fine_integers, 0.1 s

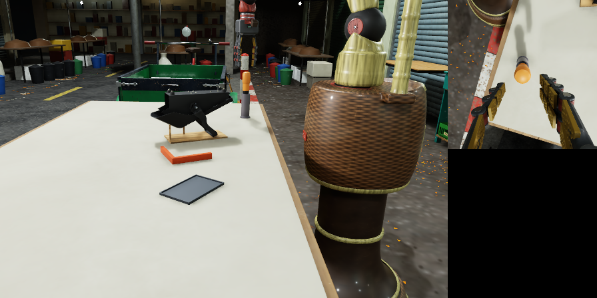R 411 -409 254, -1 0 -100, 91 40 0, 62. Base. Camera 457 1288 400, 3 -95 -31, -100 -3 1
41054,-40876,25387,-17102,-26273,19,6235,0,0,0

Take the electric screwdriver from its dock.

40730,-40057,24193,-17097,-26266,18,6239,-1,-14,-1
